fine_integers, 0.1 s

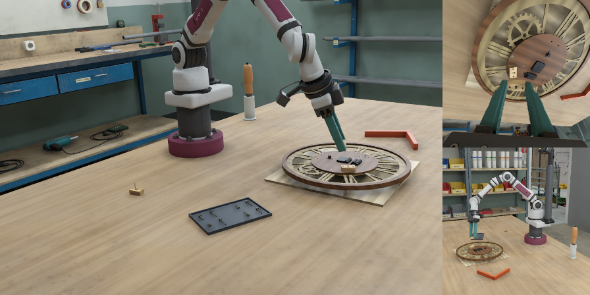R 483 -2 107, 19 38 -91, -48 84 25, 30. Camera 939 -892 428, -65 69 -31, 74 67 -6
48318,-204,10686,-6621,27445,4840,3044

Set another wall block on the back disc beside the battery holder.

48619,3006,10295,-8812,26735,4316,0
